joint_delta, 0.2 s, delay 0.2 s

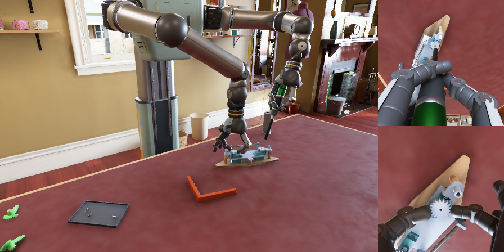R joints 82 -5 -120 76 -62 -4 -24, 478 49 816, 4 -4 -100, -96 -29 -3, 23, tips 0 -21 129, 23 78 145, 0 19 129, -23 82 144. L joints 83 56 -91 100 -66 11 -45, 535 222 985, 3 -40 -92, 100 1 3, 23, tips 0 10 145, 23 5 140, 0 -30 149, -23 2 142. Torso joints 819. Base. Camera 1122 -569 1256, -79 50 -35, 54 84 -2

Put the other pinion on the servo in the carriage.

R500500499500501500500508t500495500i500500500m500505500r500500500 L501500500501499501501485t500477488i500499500m500539485r500501499 B500500500
